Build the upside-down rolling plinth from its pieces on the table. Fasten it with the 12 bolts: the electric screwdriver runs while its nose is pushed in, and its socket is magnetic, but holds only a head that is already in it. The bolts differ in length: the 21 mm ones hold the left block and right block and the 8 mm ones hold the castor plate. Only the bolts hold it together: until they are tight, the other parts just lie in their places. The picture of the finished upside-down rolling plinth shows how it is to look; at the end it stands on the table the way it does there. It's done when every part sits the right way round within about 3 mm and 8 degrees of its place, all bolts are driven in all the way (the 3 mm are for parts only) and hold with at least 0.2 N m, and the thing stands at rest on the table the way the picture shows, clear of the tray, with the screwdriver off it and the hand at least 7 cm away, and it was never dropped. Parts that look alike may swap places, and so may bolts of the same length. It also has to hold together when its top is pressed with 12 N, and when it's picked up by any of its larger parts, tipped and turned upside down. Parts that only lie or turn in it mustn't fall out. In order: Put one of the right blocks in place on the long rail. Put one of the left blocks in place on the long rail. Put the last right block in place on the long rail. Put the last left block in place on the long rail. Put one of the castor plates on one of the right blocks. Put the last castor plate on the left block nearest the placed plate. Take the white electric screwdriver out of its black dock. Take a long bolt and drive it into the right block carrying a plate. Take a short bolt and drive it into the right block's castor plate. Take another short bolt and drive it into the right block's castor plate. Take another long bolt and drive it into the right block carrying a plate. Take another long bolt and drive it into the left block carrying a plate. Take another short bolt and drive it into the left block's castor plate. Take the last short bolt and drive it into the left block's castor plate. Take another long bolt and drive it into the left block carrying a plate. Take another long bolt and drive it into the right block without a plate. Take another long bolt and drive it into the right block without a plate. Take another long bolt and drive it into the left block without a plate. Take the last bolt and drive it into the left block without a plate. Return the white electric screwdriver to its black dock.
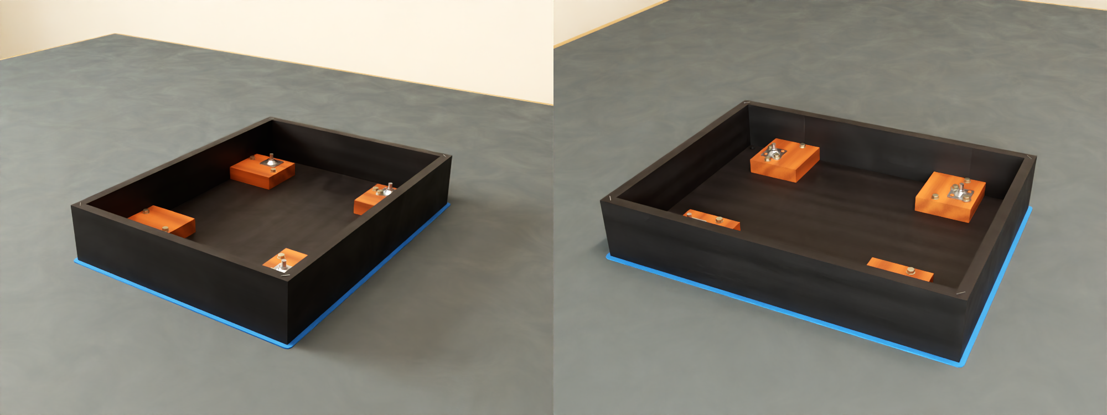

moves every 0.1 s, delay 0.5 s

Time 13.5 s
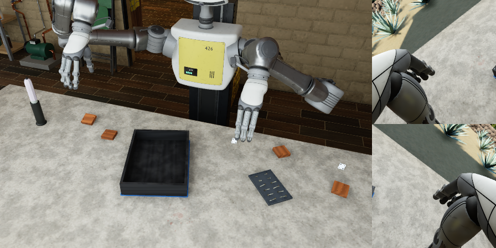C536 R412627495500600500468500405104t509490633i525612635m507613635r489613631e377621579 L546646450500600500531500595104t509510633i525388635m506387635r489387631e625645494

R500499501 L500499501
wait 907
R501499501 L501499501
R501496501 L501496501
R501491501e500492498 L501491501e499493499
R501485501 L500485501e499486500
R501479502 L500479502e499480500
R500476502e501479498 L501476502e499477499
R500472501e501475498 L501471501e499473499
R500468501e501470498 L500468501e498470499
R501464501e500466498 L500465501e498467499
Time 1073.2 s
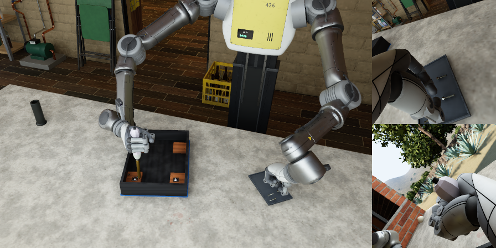C536 R477661450598497481481497402000t523566614i522545569m506543569r490540564e445632563 L581707438504600502545500411000t518460622i519438624m507453580r489457571e634641484

Li499499500
hold
R501503502
R501504502
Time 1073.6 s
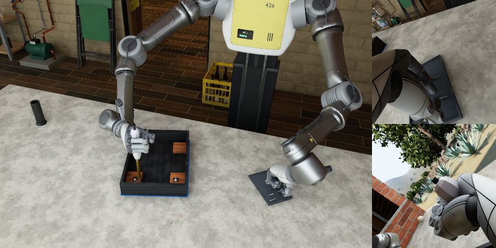C536 R477661450598497481481497402000t523566614i522545569m506543569r489540564e445633563 L584711440504600502544500410001t518462622i519437624m507453580r489457571e636643485

L500500501
L500501501
Rm500504497 L500502501
hold
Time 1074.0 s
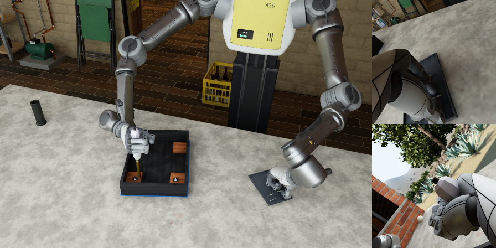C536 R477662450598497481481497402000t523566614i522545569m506543569r489540564e445633563 L584713440504600502544500410002t518462622i519436624m507453580r489457571e636644485

Lt500497500i500501501
R501504501 Lt500499500i500500501
Rm501503496 L501502501t500496499i500503499m500500499r500500498
Lt501494498i501505498m500500496r500500497
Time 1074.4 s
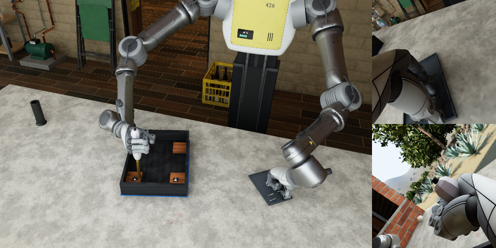C536 R477662450598497481481496402000t523566614i522545569m506543569r489540564e445633563 L584713440504600502544500410001t518462622i519437623m507453580r489457571e636644485

Rr499507494 Lr500500497
R500503501 Lt500496499m500500497r500500497
Lm500500497r500500497
Rm499504497 L501501501t500499500i500501501m500500497r500500497
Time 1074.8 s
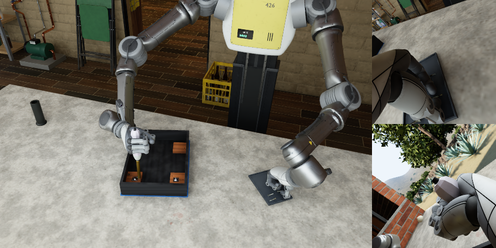C536 R477662450598497481481496402000t523566614i522545569m506544569r489540564e445633563 L584713440504600502544500410000t518461622i519437623m507453580r489457571e635644485

R501504501 Lm500500497r500500497
Lm500500497r500499498
L501502500i500501500
Rm500503496 Lt500498500r500498499
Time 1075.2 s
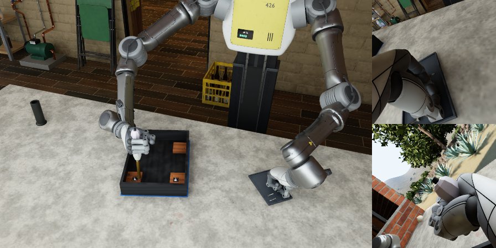C536 R477662450598497481481496402000t523566614i522545569m507543569r489540564e445633563 L584714440504600502544500410000t519456621i520442621m507453576r489457567e636644485

Lt500498500
hold
R501504501
Lt500499500
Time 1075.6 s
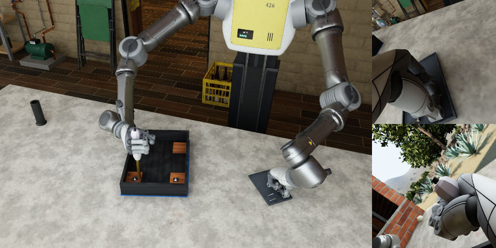C536 R477662450598497481481496402000t523566614i522545569m506544569r489540564e445633562 L584714440504600502544500410000t519456621i520442621m507453572r489456564e635644485

hold
Le488508506
Ri500506493 L500498501
Rr499507493 L499491502
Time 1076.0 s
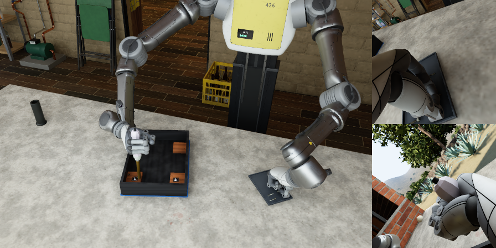C536 R477662450598497481481497402000t523566614i522545569m506543569r489540564e446633562 L584714440504600502544500410000t519456621i520442621m507453571r489454563e635644485

L500485501t500498500i500502500r500500499
R500504502 L501482501e508490493
L501486501
Lt500498499
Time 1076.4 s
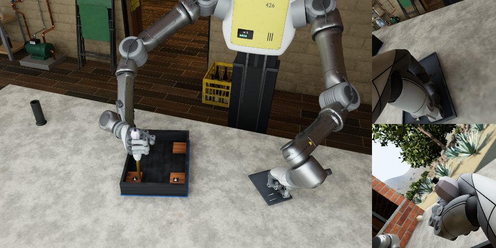C536 R477663450598497481481497402000t523566614i522545569m506543569r489540564e446633562 L584714440504600502544500410000t519456621i520442621m507453571r489454563e634646487

Li500502499
hold
Rm500504497
R501504502i501506493
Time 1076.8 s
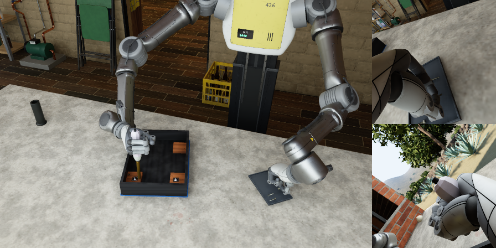C536 R477663450598497481481497402000t523566614i522545569m506543569r489540564e446633562 L584709440504600502544500410000t519455621i520443622m507453571r489454563e637645486

hold
hold
Rr499507494
hold
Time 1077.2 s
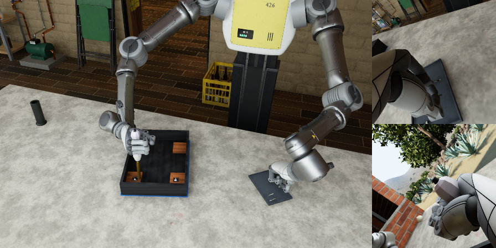C536 R477663450598497481481497402000t523566614i522545569m506543569r489540564e446633562 L584707440504600502544500410000t519455621i520443622m507453571r489454562e637644486

hold
hold
Ri501506494 Lt500498499
R500504502 Lt500498499
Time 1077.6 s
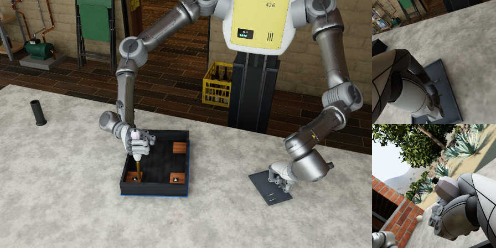C536 R477663450598498481481497402000t523566614i522545569m506544569r489540564e446633562 L584707440504600502544500410000t519455621i520443622m507453571r489454562e637644486

Lt500498499
R501503501 Lt500498499
Lt500498499
R501504502 Lt500498499
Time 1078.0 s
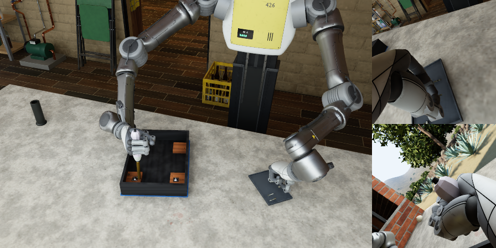C536 R477663450598497481481497402000t523566614i522544569m506543569r489540564e446633562 L584707440504600502544500410000t519455621i520443622m507453571r489454562e637644486

R501504502 Lt500498499
Lt500498499
Ri500506494 Lt500498499
Lt500498499
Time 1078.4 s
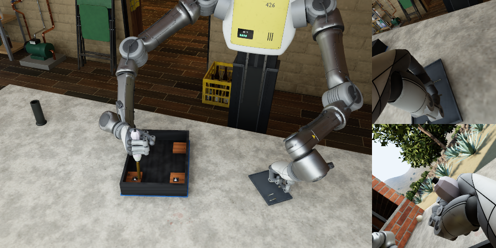C536 R477663450598498481481497402000t523566614i523544569m506544569r489540564e446633562 L584707440504600502544500410000t519455621i520443622m507453571r489454562e637644486

Lt500498499
Lt500498499
Re508512498 Lt500498499
Lt500498499
Lt500498499
Rm499504496 Lt500498499
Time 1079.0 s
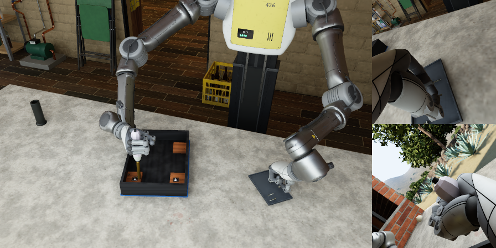C536 R477663450598498481481496402000t523566614i522545569m506544569r489540564e446633562 L584707440504600502544500410000t519455621i520443622m507453571r489454562e637644486

Lt499498499
Rr500507493 Lt499498499
Lt499498499i500503499
Lt499498499
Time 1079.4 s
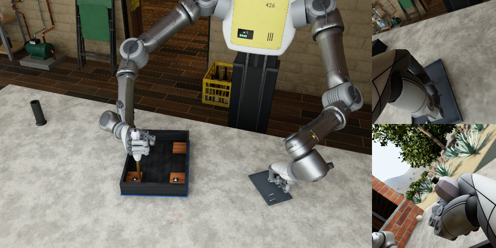C536 R477663450598498481481496402000t523566614i522545569m505544569r489540564e446635563 L584707440504600502544500410000t519455621i520443622m507453571r489454562e637644486

Lt499498499
Lt499497499
Ri500506493 Lt499497499
Rm500503496 Lt499497499
Lt500497499
Rr499507493 Lt500497499
Lt500497499
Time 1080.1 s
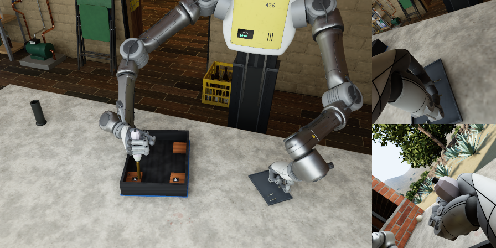C536 R477663450598498481481496402000t523566614i522545569m505544569r490540564e446635563 L584707440504600502544500410000t519456621i520443622m507453571r489454562e637644486

Rm500504496 Lt500497499
Lt500497499
Ri501506494 Lt500497499
Lt500497499
Lt500497499
Rr499507494 Lt500497499
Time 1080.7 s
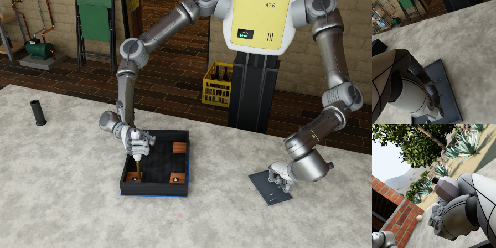C536 R477663450598498481481496402000t523566614i522544569m506543569r489540564e446635563 L584707440504600502544500410000t519455622i520443622m507453571r489454562e637644486

Lt500497499
Lt500497499
Lt500497499
Lt500497499
Lt500497499
Lt500497499
Rm501504497 Lt500497499
Lt499498499
Lt499498499
Rm500504496 Lt499498499
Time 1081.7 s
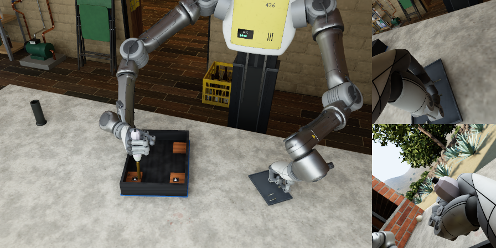C536 R477663450598498481481496402000t523566614i522545569m506544569r489540564e446635563 L584707440504600502544500410000t519455622i520443623m507453571r489454562e637644486

Lt500497499i501504499
Rm499504496 Lt500497499
Lt500497499
Lt499497499
Rr499507493 Lt499496499i500503498
Lt499496499
Lt499496498
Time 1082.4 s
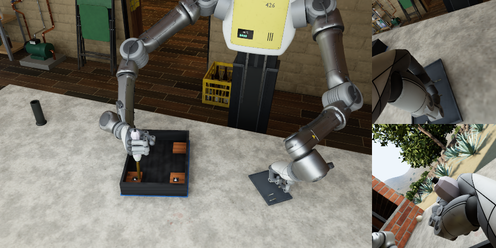C536 R477663450598498481481496402000t523566614i522545569m506544569r489540564e446635563 L584707440504600502544500410000t519455622i520443623m507453571r489454562e637644486

Lt500497498
Lt500497498
Lt500497498
L500494501500499500500t500497499e502493495
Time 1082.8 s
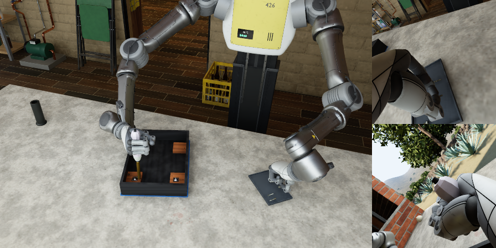C536 R477663450598498481481496402000t523566614i522545569m506544569r489540564e446635563 L584707440504600502544500410000t519455622i520444623m507453571r489454562e637644486

L500485501500498500500t500496499e509487493
L498482502499491502500t500496499
L494486504498480504500t500496499
L492490507497473505500t500497498
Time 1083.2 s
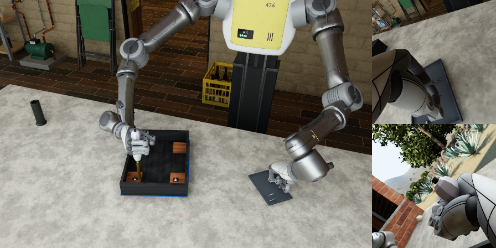C536 R477663450598498481481496402000t523566614i522545569m506544569r489540564e446635563 L584707440504600502544500410000t519456622i520444623m507453571r489454562e637644486

L491492508496471506500t500497498
L491494508495470506500t500497499e532520522
L491494508495469505500t500497499
R499500502 L490494509494469505500t500497499
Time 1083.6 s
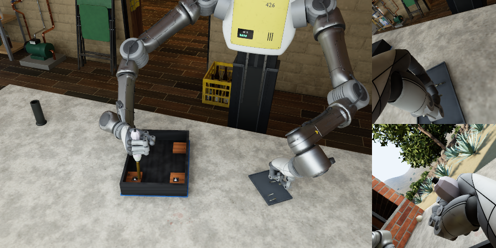C536 R477663450598498481481496402000t523566614i522545569m506544569r489540564e446635563 L583702441503600501553499415000t519455622i520443623m507453571r489454562e646643486

R498493502 L489495508493470504500t500497499
R498480502 L489495509493470503500t500497499
R500466501 L489494509493470502500t500496499
R513460504499498500500 L489494509492470501500t500496499e491529529
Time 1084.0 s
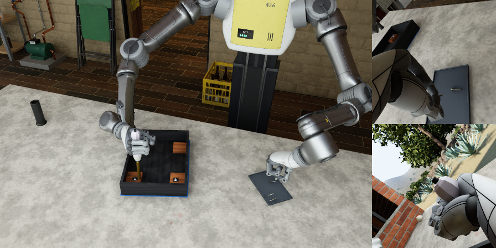C536 R477663450598498481481496402000t523566614i522545569m506544569r489540564e446635563 L579698443497600494583499445000t519456622i520443623m507453571r489454562e659651495

R532465508500495500500 L488494509491471500500t500496498
R546476510500492500500 L487495510490473499500t500497498i501504498
R551484509500491501500 L486496510489475498500t500497499
R552488509500491501500 L483498511486479496500t500497499e462527530
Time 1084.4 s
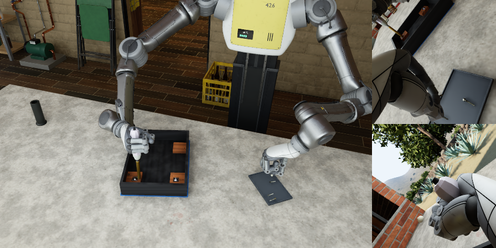C536 R476658450598496481481497402000t523566614i522544569m506544569r489540564e443631565 L575696446498599484599500486000t519455622i520443623m507453571r489454562e665661506

R553487510500490501500 L481498513483483494500t499496499
R554487511500490501500 L478499516480488492500t499496498
R555487511500491501500 L476500517477493491500t499497498
R555487510500491501500 L476502517475500489500t499497498
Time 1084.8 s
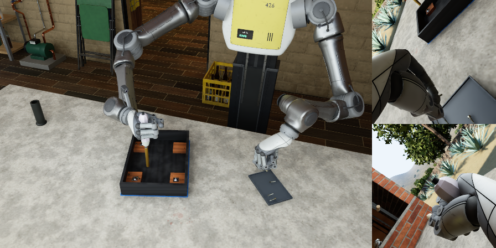C536 R490645453599495489489497401000t523566614i522544569m506544569r489540564e441627566 L570694449507596473596500527000t519455622i520444623m507453571r489454562e656672518

R555487510500491501500 L475504518474506488500t499497499
R556487510500491501500 L477507517474509488500t499496499
R556487511500491502500 L478508517473511489500t499496499
R556485510499490502500m501504496r500507493 L479508516472513491500t499496499
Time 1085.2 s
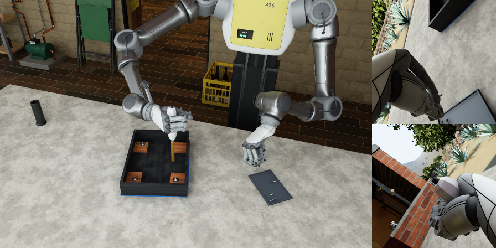C536 R513641458600495503503497400000t523566614i522544569m506544569r489540564e442627562 L562693454523586453588502547000t519455622i520444623m507453571r489454562e642680528

R554486510499491501500 L480508513473513492500t499497499
R546488508500493501500 L487507503480511494500t499497499
R534491507500494501500 L496504490489506497500t499497499
R520494504m500504496 L502502486t499497498
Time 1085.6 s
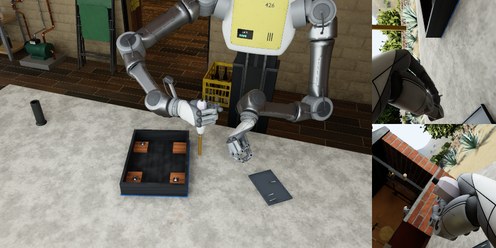C536 R536636462599495516516497401000t523566614i522544569m506544569r489540564e447626555 L552693460529558424592504539000t519455622i520444623m507453571r489454562e640682533

L502500493499501500500t499497498
R501498502 Lt499497499
Lt499497499
Rr499507494 Lt499497499
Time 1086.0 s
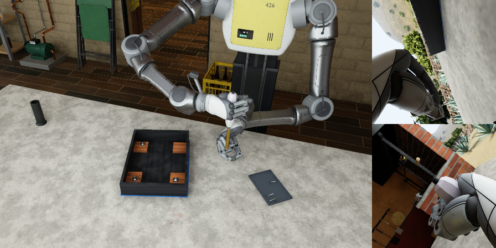C536 R557631466596495528528497404000t523566614i522545569m506544569r490540564e453625546 L544695462520527406597504522000t519455622i520444623m507453571r489454562e642681531

Ri500506493m499504496 Lt499497499
Lt499497499
Lt499497499
Lt499497499
